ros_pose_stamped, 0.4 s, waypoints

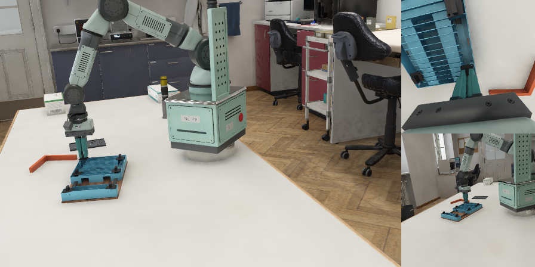R 356 299 820, 0 0 -100, 85 53 0, 7. Camera -783 1411 1347, 48 -83 -30, -87 -48 -6
pose: {position: {x: 0.3555, y: 0.2988, z: 0.8197}, orientation: {x: 0.483, y: 0.875, z: -0.001, w: 0.001}}
gripper: {position: 0.0066}

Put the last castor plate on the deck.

pose: {position: {x: 0.3560, y: 0.2992, z: 0.8102}, orientation: {x: 0.483, y: 0.875, z: 0.000, w: 0.001}}
gripper: {position: 0.0000}
